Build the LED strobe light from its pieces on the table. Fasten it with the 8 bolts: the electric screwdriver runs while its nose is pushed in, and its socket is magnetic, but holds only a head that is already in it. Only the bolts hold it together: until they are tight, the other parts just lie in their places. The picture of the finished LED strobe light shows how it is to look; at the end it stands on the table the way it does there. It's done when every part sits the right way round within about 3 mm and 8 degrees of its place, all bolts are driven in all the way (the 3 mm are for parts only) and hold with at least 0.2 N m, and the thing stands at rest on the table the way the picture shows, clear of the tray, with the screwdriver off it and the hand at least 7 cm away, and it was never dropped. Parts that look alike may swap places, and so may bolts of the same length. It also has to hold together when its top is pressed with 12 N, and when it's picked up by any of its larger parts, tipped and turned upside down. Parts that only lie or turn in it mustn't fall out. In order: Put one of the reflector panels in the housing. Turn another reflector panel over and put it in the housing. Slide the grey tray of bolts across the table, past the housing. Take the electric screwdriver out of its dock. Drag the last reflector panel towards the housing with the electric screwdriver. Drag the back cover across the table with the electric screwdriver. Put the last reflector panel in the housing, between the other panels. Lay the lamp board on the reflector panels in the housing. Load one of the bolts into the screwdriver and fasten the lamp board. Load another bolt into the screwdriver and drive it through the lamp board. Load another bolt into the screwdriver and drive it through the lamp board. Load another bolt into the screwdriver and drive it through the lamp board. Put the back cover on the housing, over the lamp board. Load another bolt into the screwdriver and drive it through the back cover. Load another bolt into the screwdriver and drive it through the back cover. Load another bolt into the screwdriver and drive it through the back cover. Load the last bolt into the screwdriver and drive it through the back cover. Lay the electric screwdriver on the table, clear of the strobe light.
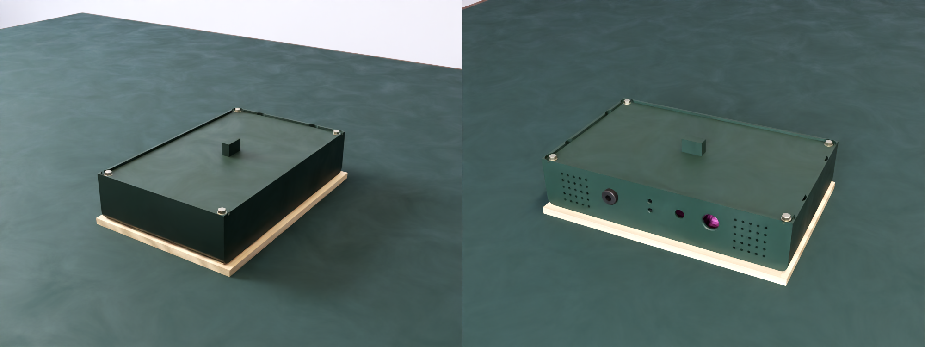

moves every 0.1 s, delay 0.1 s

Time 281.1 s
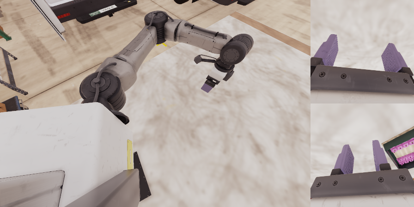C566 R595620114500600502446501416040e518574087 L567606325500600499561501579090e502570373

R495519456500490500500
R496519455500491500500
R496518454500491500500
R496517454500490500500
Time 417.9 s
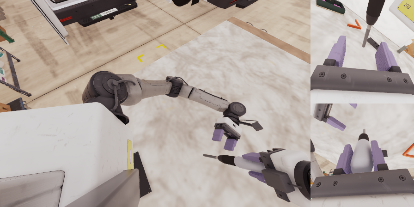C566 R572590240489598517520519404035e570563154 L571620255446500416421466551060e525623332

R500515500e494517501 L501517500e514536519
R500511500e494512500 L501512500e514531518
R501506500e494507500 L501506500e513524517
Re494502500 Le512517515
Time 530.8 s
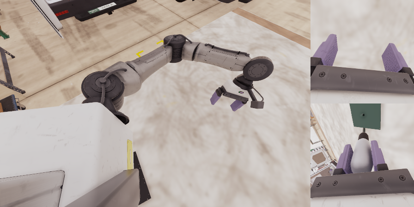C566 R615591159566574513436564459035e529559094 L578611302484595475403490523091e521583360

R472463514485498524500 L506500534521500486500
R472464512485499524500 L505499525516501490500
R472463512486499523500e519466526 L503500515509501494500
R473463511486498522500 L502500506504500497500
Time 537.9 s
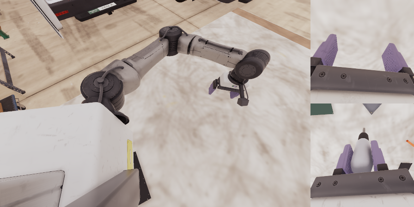C565 R595565167513598482418500442034e542537111 L580611314500600499403501522091e517579364

B497498480
R500499499 B495498474
B494497468
B494495462
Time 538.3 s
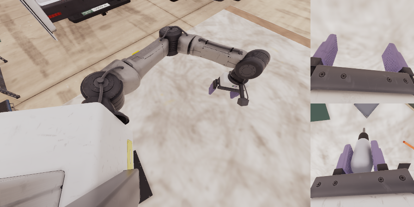C565 R595565167513598482418500442034e540537110 L580611314500600499403501522091e519579363

B493494456
B491493450
B490492445
B489491440
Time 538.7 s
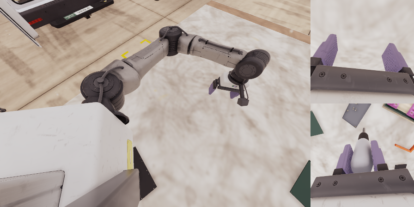C565 R595565167513598482418500442034e542537111 L580611314500600499403501522091e517579364

B489489436
B489487432
B488486428
B487485424
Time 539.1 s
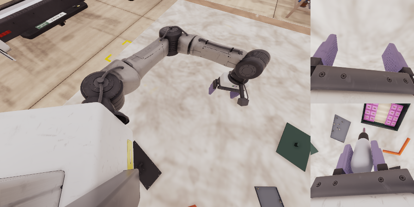C565 R595565167513598482418500442034e542537111 L580611314500600499403500522091e517579364

B488482421
B489480419
B489479417
B490478415
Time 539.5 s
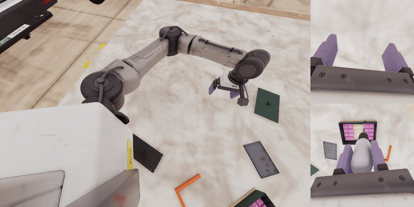C565 R595565167513598482418500442034e542537111 L580611314500600499403500522091e517579364

B491477414
B493477414
B495476414
B496476414
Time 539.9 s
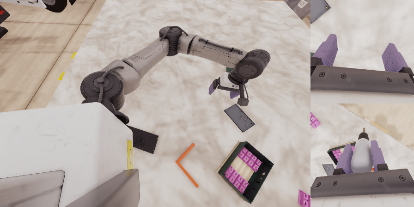C566 R595565167513598482418500442034e538537107 L580612314500600499403500522091e522579361

B497476415
B499477417
B501477419
B502478422
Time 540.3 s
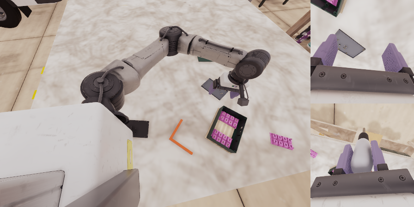C566 R595565167513598482418500442034e542537111 L580612314500600499403500522091e517579364

B503480424
B504482427
B505484431
B505485436
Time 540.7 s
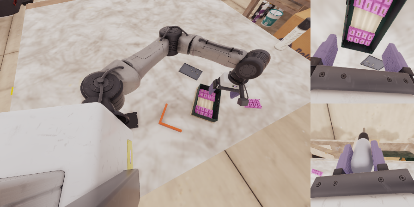C566 R595565167513598482418500442034e542537111 L580611314500600499403500522091e517579364

B505486441
B505488445
B505490450
B505492456
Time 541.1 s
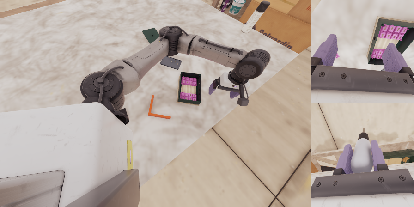C566 R595565167513598482418500442034e542537111 L580611314500600499403500522091e517579364

B504493462
B503495468
B503496474
B503497480
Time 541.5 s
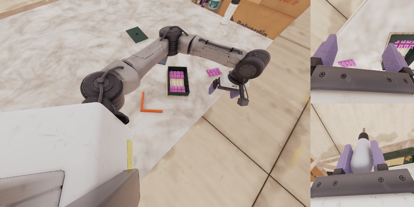C566 R595565167513598482418500442034e541537111 L580612314500600499403500522091e519579363

B502498486
B500499493
hold
hold
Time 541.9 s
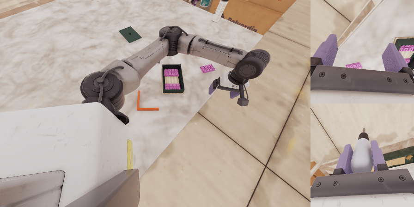C566 R595565167513598482418500442034e542537111 L580611314500600499403501522091e517579364

hold
hold
hold
hold
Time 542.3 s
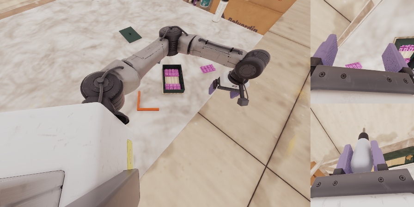C565 R595565167513598482418500442034e542537111 L580611314500600499403501522091e517579364

hold
hold
hold
R500499500
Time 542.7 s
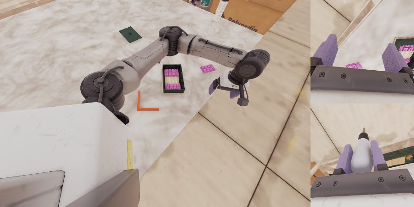C566 R595565167513598482418500442034e542537111 L580611314500600499403501522091e517579364

hold
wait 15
L501500502
L502502506500499500500
L503504514500497500500
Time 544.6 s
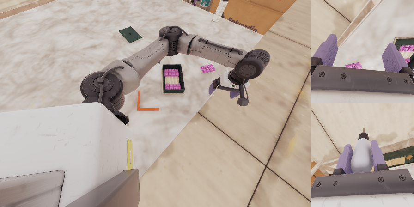C566 R595565167513598482418500442034e542537111 L580611315500600499403501522091e517579364

L506507525500495500500
L509509535500493500500
L511510542500492500500
L512510544500491500500
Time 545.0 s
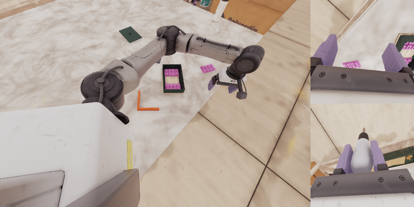C566 R595565167513598482418500442034e542537111 L583615327500600499401500514091e513580367

L511510544500491500500
L511511543500491499500
L511510543501491499500
L512510543501491500500e500498501
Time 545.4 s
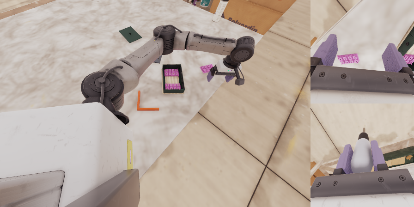C566 R595565167513598482418500442034e542537111 L588620345500600499400500501091e510581368

Re500500500 L512510543500491500500
L512510543500491499500
L511510544501491499500
L510512544501491500500
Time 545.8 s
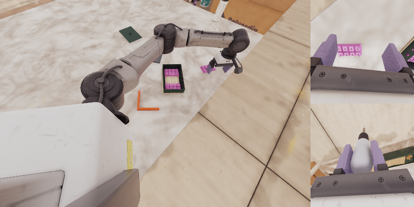C565 R595564168513598482418501442034e542537111 L593623362501600499401501489091e511580368

L510510543500491500500
L511510539500492500500
L510507531501494499500
L508504521501496499500
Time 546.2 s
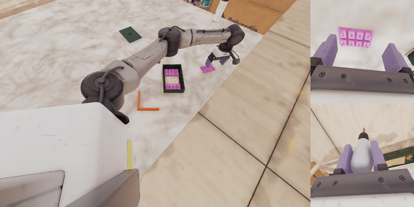C565 R595565167513598482418500442034e542537111 L597628380500600499403500476091e517581364

L505502511
L502501504500499500500
hold
hold
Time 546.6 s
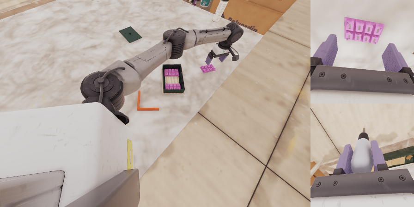C566 R595565167513598482418500442034e542537111 L599629386501600499404501472091e521581361

hold
hold
L501500500
hold
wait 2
